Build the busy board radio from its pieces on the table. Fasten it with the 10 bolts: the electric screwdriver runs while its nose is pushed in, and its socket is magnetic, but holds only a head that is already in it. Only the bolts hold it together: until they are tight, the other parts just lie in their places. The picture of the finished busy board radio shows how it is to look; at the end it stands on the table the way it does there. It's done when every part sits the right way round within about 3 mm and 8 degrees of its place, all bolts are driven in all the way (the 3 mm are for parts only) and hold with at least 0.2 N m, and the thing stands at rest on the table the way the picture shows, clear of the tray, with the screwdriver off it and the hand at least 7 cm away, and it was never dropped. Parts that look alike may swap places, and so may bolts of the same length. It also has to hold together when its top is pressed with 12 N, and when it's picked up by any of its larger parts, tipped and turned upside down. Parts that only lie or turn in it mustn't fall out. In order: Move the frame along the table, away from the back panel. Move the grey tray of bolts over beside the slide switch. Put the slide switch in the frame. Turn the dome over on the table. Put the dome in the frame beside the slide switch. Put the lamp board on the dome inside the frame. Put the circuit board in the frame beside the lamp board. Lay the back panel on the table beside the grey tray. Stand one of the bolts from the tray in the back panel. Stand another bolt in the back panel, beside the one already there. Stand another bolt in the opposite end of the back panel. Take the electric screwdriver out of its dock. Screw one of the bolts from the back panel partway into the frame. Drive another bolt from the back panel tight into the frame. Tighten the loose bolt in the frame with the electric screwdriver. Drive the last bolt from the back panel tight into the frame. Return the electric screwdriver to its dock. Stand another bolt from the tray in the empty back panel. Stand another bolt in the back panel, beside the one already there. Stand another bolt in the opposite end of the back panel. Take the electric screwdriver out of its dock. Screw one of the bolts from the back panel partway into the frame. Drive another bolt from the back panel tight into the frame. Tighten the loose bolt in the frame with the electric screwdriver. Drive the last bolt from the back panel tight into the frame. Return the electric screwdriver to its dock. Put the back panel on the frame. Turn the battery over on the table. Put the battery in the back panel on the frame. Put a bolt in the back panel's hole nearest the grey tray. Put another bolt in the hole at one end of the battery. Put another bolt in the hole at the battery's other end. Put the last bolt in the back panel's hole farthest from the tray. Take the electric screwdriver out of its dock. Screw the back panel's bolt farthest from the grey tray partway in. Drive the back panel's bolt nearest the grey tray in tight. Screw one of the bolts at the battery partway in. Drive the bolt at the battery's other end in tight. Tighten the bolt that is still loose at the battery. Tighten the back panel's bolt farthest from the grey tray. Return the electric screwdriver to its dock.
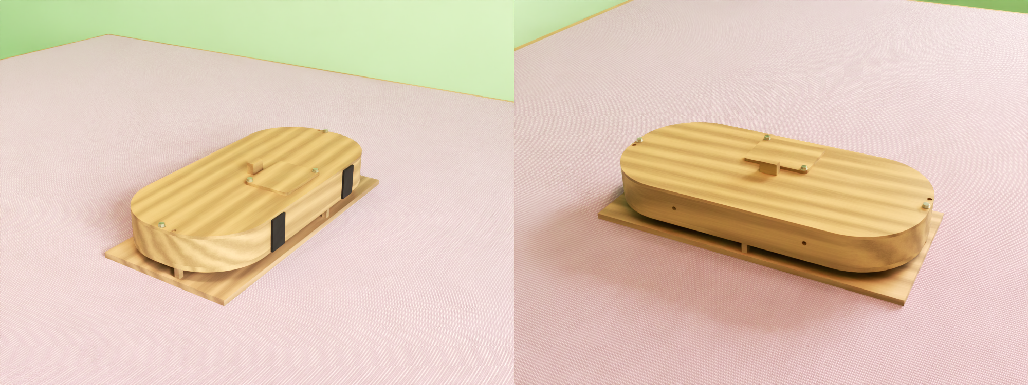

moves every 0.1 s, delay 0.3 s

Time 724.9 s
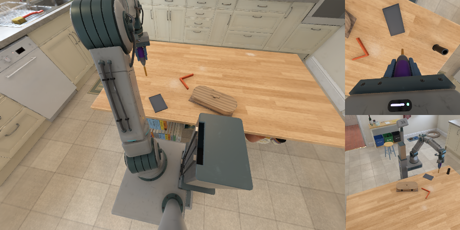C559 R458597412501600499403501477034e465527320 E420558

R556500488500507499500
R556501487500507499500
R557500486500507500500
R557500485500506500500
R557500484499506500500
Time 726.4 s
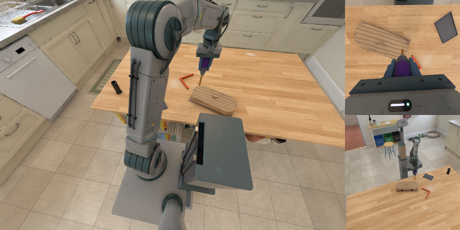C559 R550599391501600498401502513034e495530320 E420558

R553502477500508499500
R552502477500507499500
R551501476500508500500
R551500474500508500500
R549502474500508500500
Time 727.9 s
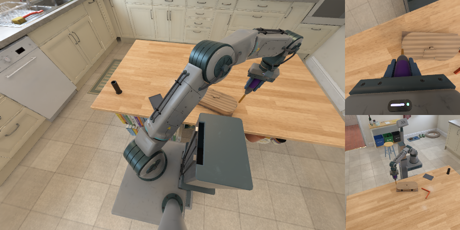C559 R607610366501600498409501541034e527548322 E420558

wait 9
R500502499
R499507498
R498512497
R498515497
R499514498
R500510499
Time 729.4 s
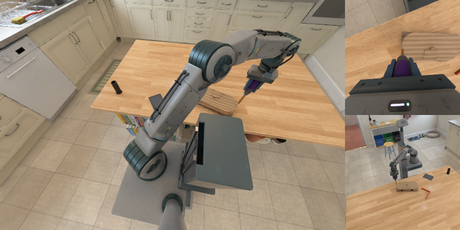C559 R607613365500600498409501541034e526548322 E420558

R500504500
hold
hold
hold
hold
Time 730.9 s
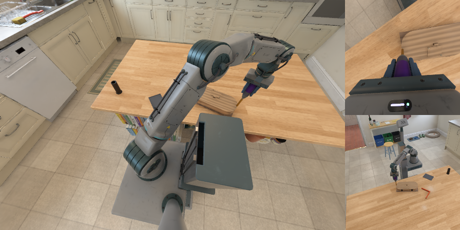C559 R608617364501600498426502567034e525548324 E420558

R500500500500534500500
R500500500500534500500
R501499500500534500500
R501498500500518500500
R500499501500494500500
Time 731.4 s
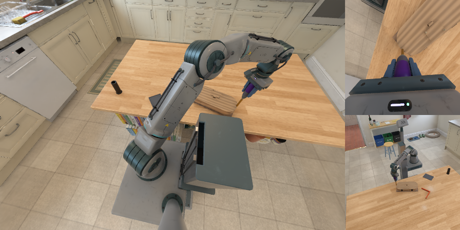C559 R609618362500600498472502596034e523549327 E420558

R500499500500477500500
R500499499500471500500
R500500499500469500500
R500500499500468500500
R500499500501468499500
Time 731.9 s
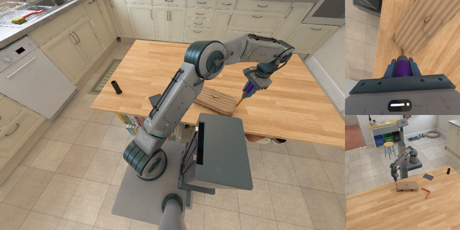C559 R609618362499600498474502597034e524550328 E420558

R500500500500469499500
R500500500500473499500
R500500500500477500500
R500500500500484500500
hold
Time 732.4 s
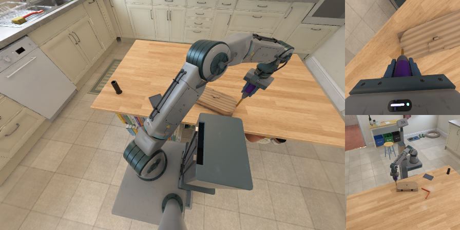C559 R608618364500600498427502568034e525548325 E420558

hold
hold
hold
hold
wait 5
R499502500
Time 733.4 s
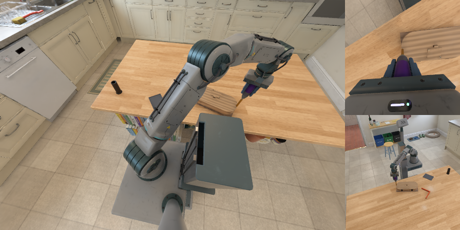C559 R607618364501600498416502554034e525548324 E420558

R499503500
R500504500
hold
R500504500
hold
hold
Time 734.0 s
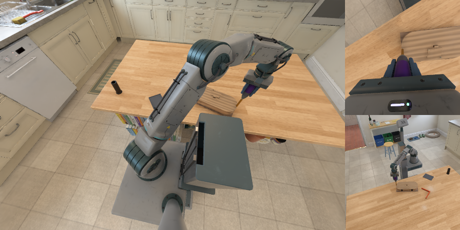C559 R607618364501600498416502554034e525548324 E420558

hold
hold
hold
R499503501
hold
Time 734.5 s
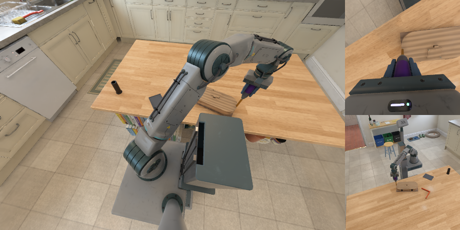C559 R607619364501600498416502554034e525548324 E420558

R499504501
hold
hold
R500503500
hold
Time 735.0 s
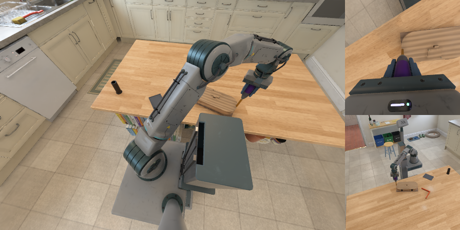C559 R607619364501600498416502554034e525548324 E420558

hold
hold
R499502500
R499500500
R499499500
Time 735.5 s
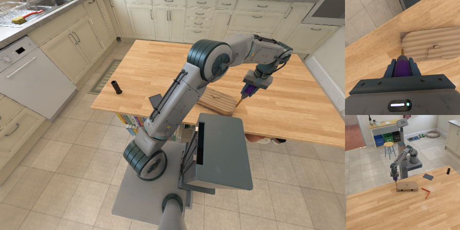C559 R607619364501600498416502554034e525548324 E420558

R500499501
hold
hold
R499499500
hold
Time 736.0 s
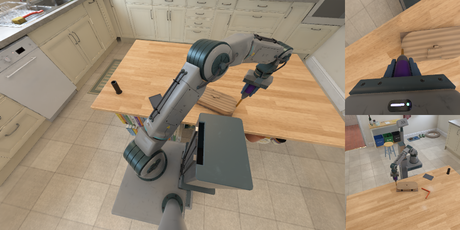C559 R607619364501600498416502554034e525548324 E420558

hold
hold
hold
hold
hold
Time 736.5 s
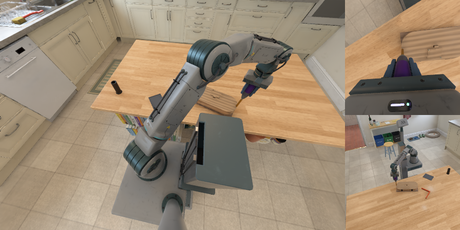C559 R607619364501600498416502554034e525548324 E420558

hold
hold
hold
hold
hold
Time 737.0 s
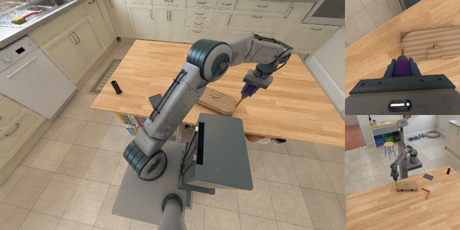C559 R607619364501600498416502554034e525548324 E420558

hold
hold
hold
hold
hold
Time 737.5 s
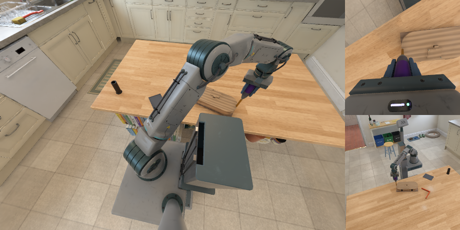C559 R607619364501600498416502554034e525548324 E420558

hold
hold
hold
hold
hold
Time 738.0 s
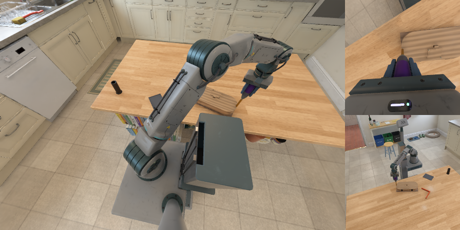C559 R607619364501600498416502554034e525548324 E420558

hold
hold
hold
hold
hold
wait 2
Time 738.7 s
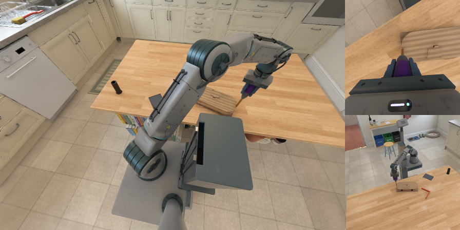C559 R607619364501600498416502554034e525548324 E420558

hold
hold
hold
hold
hold
hold
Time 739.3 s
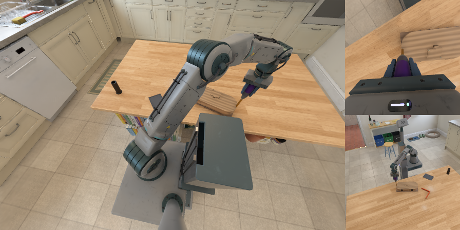C559 R607619364501600498416502554034e525548324 E420558

hold
hold
hold
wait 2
R498500501500500499500
R495500502498500495500
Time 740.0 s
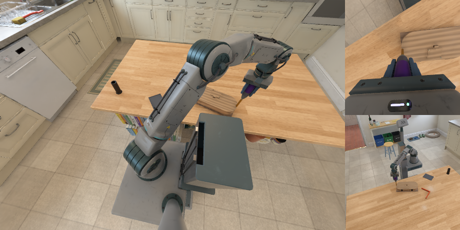C559 R607619364501600498416502554034e525548324 E420558

R491500504496500492500
R489500507494500489500
R489501507493500489500
R489501507493500489500
R492500504496500493500
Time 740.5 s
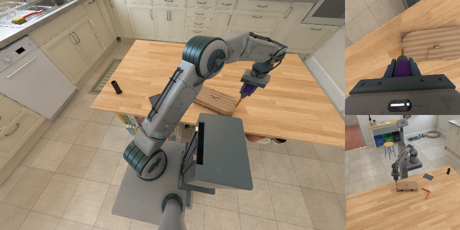C559 R604619366510599494416512553034e518544326 E420558

R496498502
R499494501
R499490501501500501500
R496488503501500501500
R492488506501500502500
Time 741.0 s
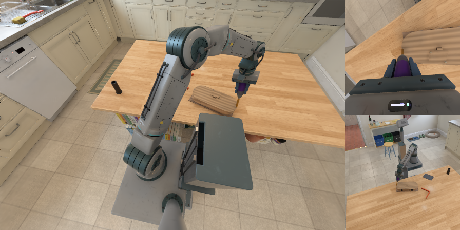C559 R600619368523596485419527552034e511543330 E420558

R483487511502500503500
R474483517502500504500
R464483523503500505500
R458487527503500505500
R453494529503500505500
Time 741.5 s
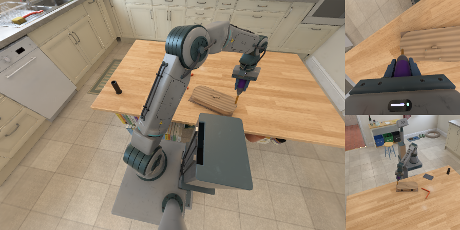C559 R597614371519597487418523552034e509541328 E420558

R451496530503499505500
R450499530503499505500
R450500530503500505500
R451500530502500505500
R453499530502500505500
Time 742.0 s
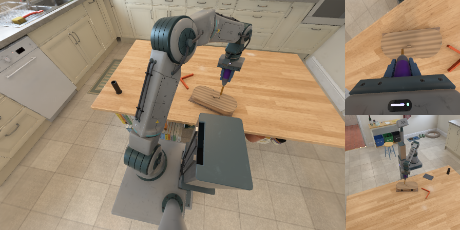C559 R576609384511599493416514553034e500537328 E420558

R458500527502500504500
R465499523503500503500
R474499516502500502500
R482500511501500502500
R490500506
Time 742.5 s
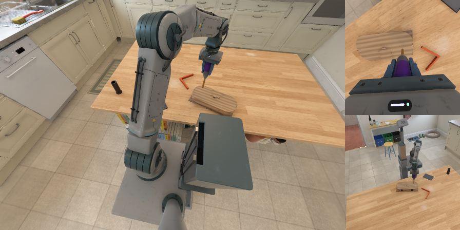C559 R551610399503600497416504553034e491536330 E420558

hold
hold
hold
hold
hold
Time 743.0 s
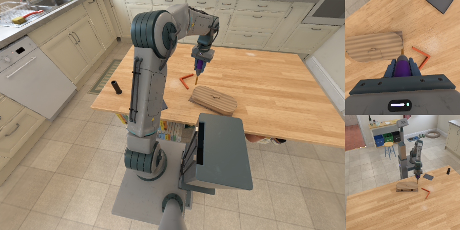C559 R543610404501600498415501553034e489536331 E420558

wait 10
R499500499500503500500
R499503498500507500500
R499506497500512500500
R499510496500517500500
R498512496500517500500
R498512497500513500500
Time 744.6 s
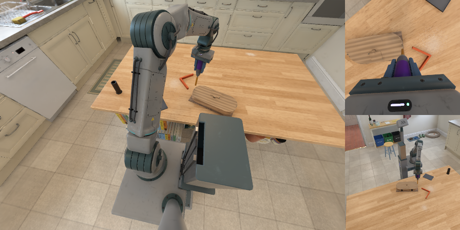C559 R543611403500600498421501561034e488536331 E420558

R499510499500507500500
R500507499500503500500
R500504499
hold
hold
